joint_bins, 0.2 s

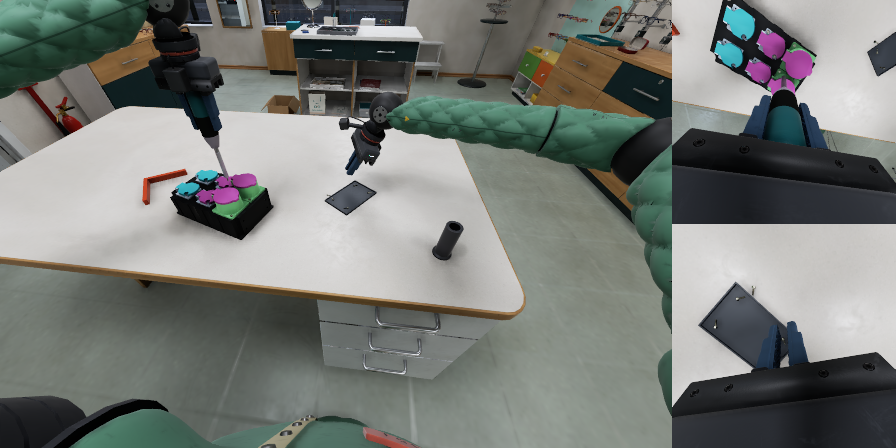R joints 91 30 -95 96 -83 61 -45, 815 45 76, 6 41 -91, 94 29 20, 11. L joints 102 66 -82 118 103 -104 54, 642 356 283, 0 0 -100, 0 -100 0, 36. Torso joints 518. Base. Camera 143 12 518, 69 8 -72, 12 -99 0

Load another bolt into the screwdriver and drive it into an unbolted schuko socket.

136 117 116 118 124 156 112 25 126 142 130 135 127 127 120 69 125 128 128 128
